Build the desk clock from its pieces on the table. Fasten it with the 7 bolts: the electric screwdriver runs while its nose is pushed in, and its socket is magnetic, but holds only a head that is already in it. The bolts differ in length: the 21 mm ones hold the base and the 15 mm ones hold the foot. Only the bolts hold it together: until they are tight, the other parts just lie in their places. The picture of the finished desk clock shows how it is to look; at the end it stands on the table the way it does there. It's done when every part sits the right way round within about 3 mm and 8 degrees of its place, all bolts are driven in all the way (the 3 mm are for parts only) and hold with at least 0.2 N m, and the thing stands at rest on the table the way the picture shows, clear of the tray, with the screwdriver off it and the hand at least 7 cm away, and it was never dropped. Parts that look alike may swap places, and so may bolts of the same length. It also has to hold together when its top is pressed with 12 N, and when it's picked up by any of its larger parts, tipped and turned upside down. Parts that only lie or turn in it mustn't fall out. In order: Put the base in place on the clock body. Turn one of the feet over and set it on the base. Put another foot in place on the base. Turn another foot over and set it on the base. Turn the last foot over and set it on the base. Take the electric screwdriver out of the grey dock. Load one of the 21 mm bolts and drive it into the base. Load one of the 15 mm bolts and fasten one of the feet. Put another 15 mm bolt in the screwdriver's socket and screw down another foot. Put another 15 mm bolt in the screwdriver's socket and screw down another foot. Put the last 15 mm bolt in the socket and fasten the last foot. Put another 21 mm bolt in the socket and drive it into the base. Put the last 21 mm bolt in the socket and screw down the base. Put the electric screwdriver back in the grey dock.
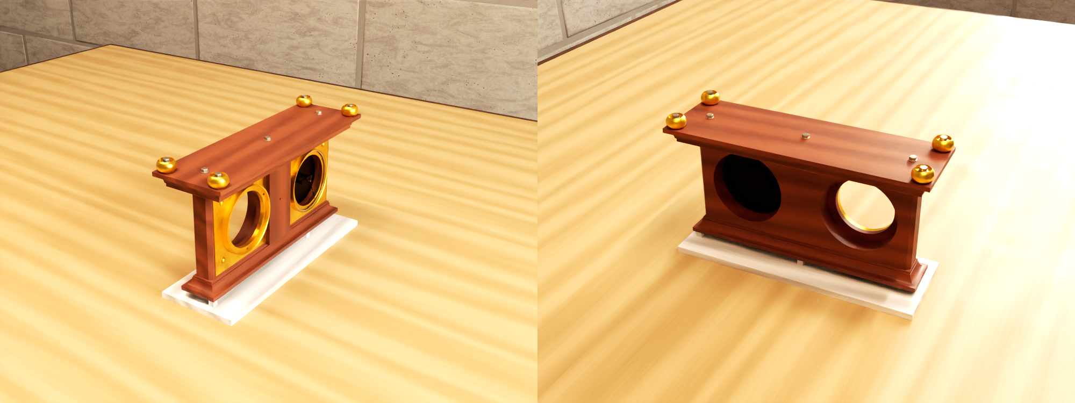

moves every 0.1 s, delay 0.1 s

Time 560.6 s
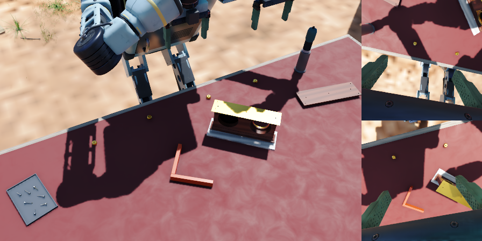C549 R504667476500600500590501544110e447647439 L572670506500600500410500456110e625651549

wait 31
B500501500
B500506500
B500514500
B500521500
B500527500
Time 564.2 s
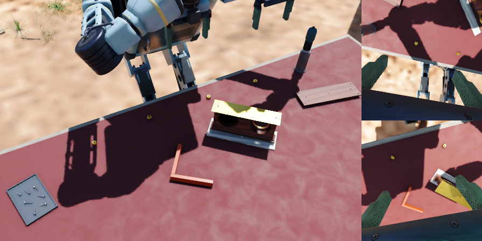C549 R506667476500600500590500544110e449647440 L574670506500600500410500456110e628651551

B500530500
B500531500
B500529501
B500526501
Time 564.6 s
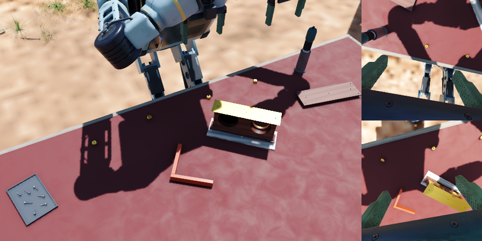C549 R518667482500600500590500544110e460647446 L586670512500600500410500456110e639651556

B500521500
B500513500
B500505500
hold
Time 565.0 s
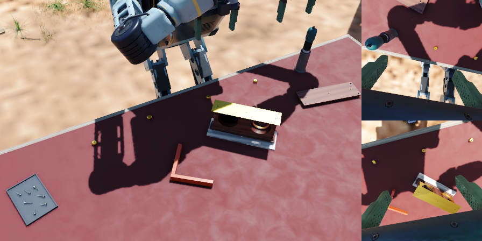C549 R527667487499600500590501544110e469647450 L595670517500600500410500456110e648651561

hold
hold
hold
hold
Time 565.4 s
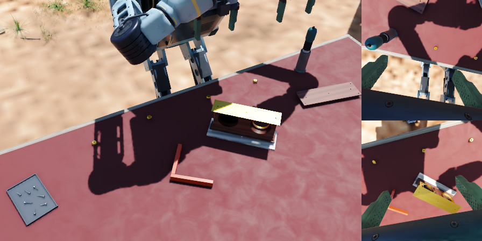C549 R526667486500600500590500544110e469647450 L595670516500600500410500456110e647651560

hold
hold
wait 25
L501501500500498500500
L503503499500495500500e501497505
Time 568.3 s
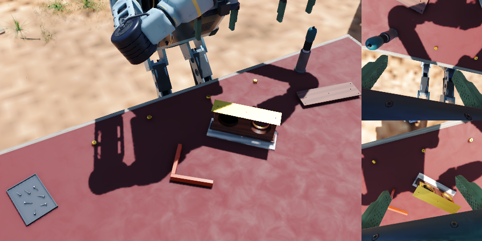C549 R526667487500600500590501544110e469647450 L595670517500600500411500455110e648651560

L505506498500491500500e502493510
L508509496500485500500e503490515
L512514494500479500494e503489519
L516518493500474500500e504493519
